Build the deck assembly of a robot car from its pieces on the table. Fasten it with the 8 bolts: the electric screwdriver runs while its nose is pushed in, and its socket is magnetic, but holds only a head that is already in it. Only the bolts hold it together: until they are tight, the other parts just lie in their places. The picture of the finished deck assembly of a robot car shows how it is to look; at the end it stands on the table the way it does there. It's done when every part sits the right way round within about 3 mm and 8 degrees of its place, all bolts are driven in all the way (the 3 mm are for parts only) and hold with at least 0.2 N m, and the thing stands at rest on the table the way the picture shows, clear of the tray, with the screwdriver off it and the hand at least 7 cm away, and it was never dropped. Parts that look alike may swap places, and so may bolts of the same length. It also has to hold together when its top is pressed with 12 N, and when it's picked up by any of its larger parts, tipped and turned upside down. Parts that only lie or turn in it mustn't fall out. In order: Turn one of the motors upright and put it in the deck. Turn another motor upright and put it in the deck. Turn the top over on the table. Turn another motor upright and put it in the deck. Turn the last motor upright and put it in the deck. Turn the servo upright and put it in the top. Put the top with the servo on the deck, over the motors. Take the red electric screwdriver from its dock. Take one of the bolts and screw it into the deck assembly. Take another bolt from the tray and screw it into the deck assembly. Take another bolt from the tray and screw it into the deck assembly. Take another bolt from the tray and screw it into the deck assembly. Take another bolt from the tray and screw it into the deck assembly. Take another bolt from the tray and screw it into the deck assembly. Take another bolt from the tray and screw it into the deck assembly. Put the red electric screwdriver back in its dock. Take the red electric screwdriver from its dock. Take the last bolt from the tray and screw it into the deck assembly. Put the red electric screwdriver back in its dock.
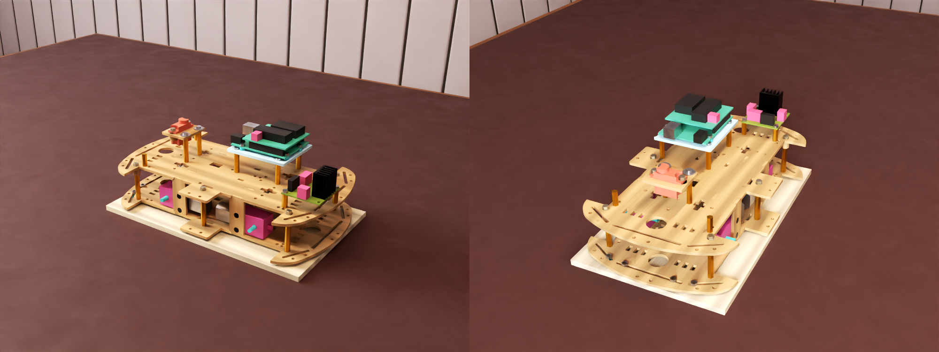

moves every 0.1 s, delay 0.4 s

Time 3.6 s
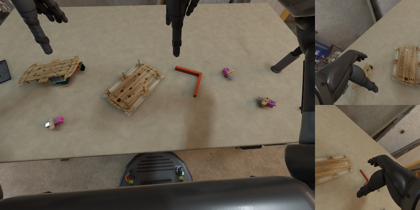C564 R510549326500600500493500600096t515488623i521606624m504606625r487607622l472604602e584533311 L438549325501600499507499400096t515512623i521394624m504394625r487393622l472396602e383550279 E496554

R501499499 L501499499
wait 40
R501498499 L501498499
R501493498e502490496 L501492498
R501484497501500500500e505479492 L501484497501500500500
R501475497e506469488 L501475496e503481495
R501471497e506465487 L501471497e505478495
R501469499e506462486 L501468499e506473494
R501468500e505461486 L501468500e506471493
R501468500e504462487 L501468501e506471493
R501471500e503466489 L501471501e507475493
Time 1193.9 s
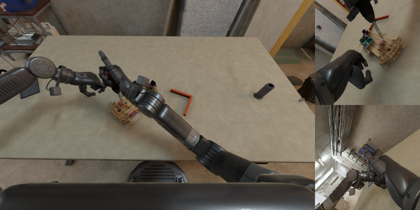C558 R446574328401491491492490599000t566595579i522533571m505528562r489527562l470556580e553623272 L428619341501600500413500450004t518467607i518439608m506456574r490460566l479461559e370564264 E500555

hold
hold
hold
hold
hold
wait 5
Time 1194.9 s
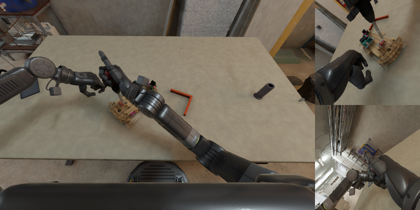C558 R446574328401491491492490599000t566595579i522533571m505528562r489527562l470556580e553623272 L428619341501600500413500450004t518467607i518439608m506456574r490460566l479461559e370564264 E500555

hold
hold
hold
hold
hold
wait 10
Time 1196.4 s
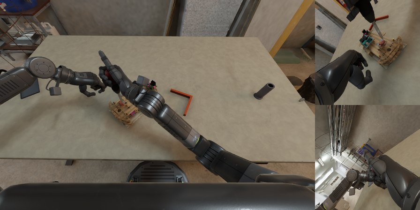C558 R446574328401491491492490599000t566595579i522533571m505528562r489527562l470556580e553623272 L428619341501600500413500450004t518467607i518439608m506456574r490460566l479461559e370564264 E500555

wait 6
R501499499
R500501499
R499502499
R499503499
R500503499
hold
R502500499
hold
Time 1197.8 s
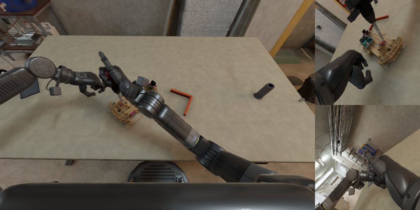C558 R445574328401491491492490599000t566595579i522533571m505528562r489527562l470556580e552623272 L428619341501600500413500450004t518467607i518439608m506456574r490460566l479461559e370564264 E500555

hold
hold
hold
hold
hold
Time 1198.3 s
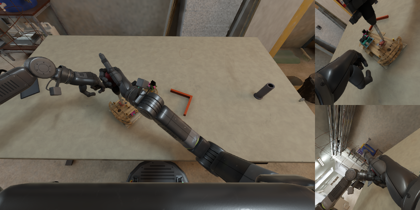C558 R445576328401491491492490599000t566595579i522533571m505528562r489527562l470556580e553623271 L428619341501600500413500450004t518467607i518439608m506456574r490460566l479461559e370564264 E500555

R501499499
R500500499
R500501499
hold
R501500499
R501501499
R502501499
R502500500
R502499500
hold
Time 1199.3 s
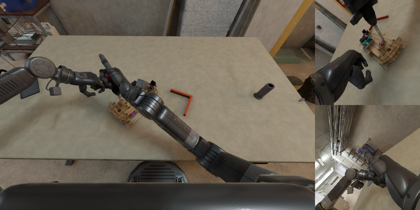C558 R445576328401491491492490599000t566595579i522533571m505528562r489527562l470556580e553623271 L428619341501600500413500450004t518467607i518439608m506456574r490460566l479461559e370564264 E500555

R501499500
R500499500
R499500499
hold
R500500498
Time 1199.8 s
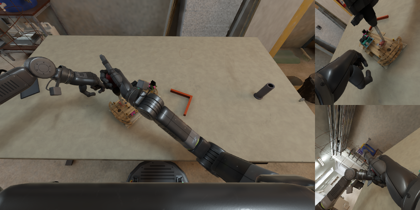C558 R445577328401491491492490599000t566595579i522533571m505528562r489527562l470556580e553623271 L428619341501600500413500450004t518467607i518439608m506456574r490460566l479461559e370564264 E500555

hold
R501499498
R502499498
R503499499
R503500500
R502500501500500500500
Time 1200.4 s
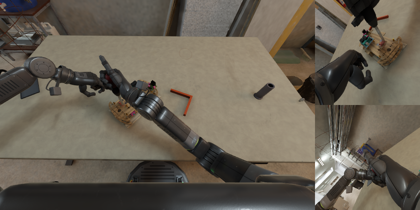C558 R445578328401491491492490599000t566595579i522533571m505528562r489527562l470556580e553623271 L428619341501600500413500450004t518467607i518439608m506456574r490460566l479461559e370564264 E500555

R501499500
R500499500
hold
hold
hold
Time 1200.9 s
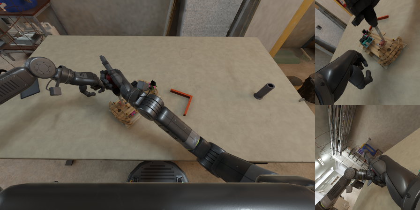C558 R445578328401491491492489599000t566595579i522533571m505528562r489527562l470556580e554623271 L428619341501600500413500450004t518467607i518439608m506456574r490460566l479461559e370564264 E500555

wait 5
Re472509470
hold
hold
hold
hold
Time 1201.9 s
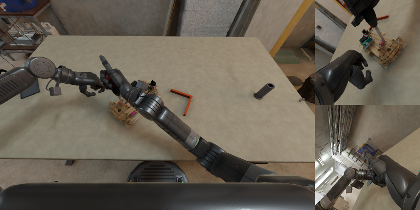C558 R445578328401491491492490599000t566595579i522533571m505528562r489527562l470556580e553623271 L428619341501600500413500450004t518467607i518439608m506456574r490460566l479461559e370564264 E500555

hold
hold
hold
hold
hold
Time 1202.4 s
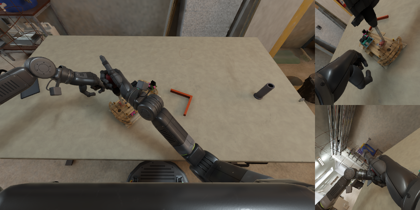C558 R445578328401491491492490599000t566595579i522533571m505528562r489527562l470556580e547626264 L428619341501600500413500450004t518467607i518439608m506456574r490460566l479461559e370564264 E500555

hold
hold
hold
hold
hold
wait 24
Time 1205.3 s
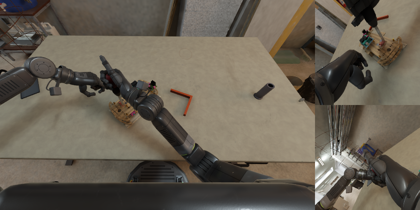C558 R445578328401491491492490599000t566595579i522533571m505528562r489527562l470556580e546626264 L428619341501600500413500450004t518467607i518439608m506456574r490460566l479461559e370564264 E500555

hold
R501502499
R501504499
R500505500
R500505500
L501499500
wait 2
R501503501
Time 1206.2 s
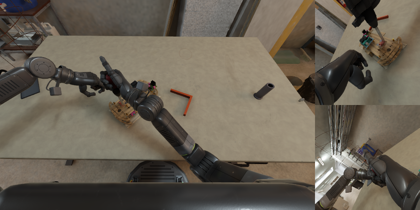C558 R445578328401491491492489599000t566595579i522533571m505528562r489527562l470556580e547626264 L428619341501600500413500450004t518467607i518439608m506456574r490460566l479461559e370564264 E500555

hold
hold
R501504500
hold
hold
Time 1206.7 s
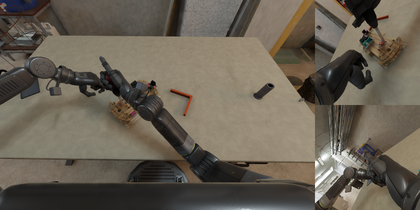C558 R445579328401492491492489599000t566595579i522533571m505528562r489527562l470556580e547626264 L428619341501600500413500450004t518467607i518439608m506456574r490460566l479461559e370564264 E500555

hold
hold
hold
R501504501
hold
